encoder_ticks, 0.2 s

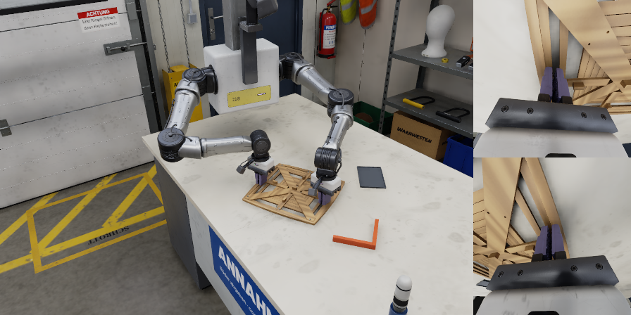R joints 70 33 -87 112 -108 89 -42, 445 -97 26, 0 0 -100, -86 -51 0, 5. L joints 81 9 -97 53 88 -79 -22, 658 63 25, 0 1 -100, -92 -39 0, 5. Torso joints 228. Base. Camera 1651 -568 896, -82 26 -51, 33 94 -6
2846,2421,1057,3320,814,3058,1575,5,2972,2154,948,2655,3045,1155,1793,5,228,0,0,2048

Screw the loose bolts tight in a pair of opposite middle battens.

2838,2422,1065,3324,808,3063,1659,6,2972,2154,948,2654,3044,1155,1793,20,228,0,0,2048
